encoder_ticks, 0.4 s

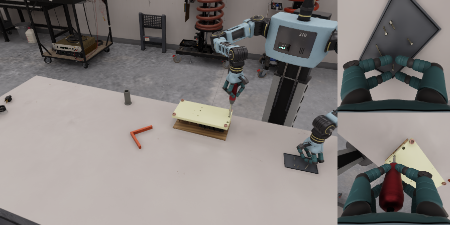R joints 77 28 -71 84 80 -102 78, 515 -119 246, -6 1 -100, 91 -42 -6, 6, tips 19 -12 128, 19 10 127, -19 10 128, -19 -11 128. L joints 49 52 -75 84 67 -68 91, 478 302 14, 2 -1 -100, -52 -85 0, 4, tips 19 10 109, 19 -10 109, -19 -10 109, -19 10 109. Torso joints 740. Base. Camera 1567 343 929, -62 -52 -59, -65 76 0
2919,2370,1237,3001,2955,886,2931,6,19,-12,128,19,10,127,-19,10,128,-19,-11,128,2610,2642,1192,3007,2808,1272,3087,4,19,10,109,19,-10,109,-19,-10,109,-19,10,109,740,0,0,2048

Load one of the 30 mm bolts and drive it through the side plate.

2905,2386,1238,3028,2948,902,2939,0,18,-3,124,22,-6,118,-16,-3,122,-16,5,120,2610,2642,1192,3008,2808,1272,3087,4,19,10,109,19,-10,109,-19,-10,109,-19,11,109,740,0,0,2048
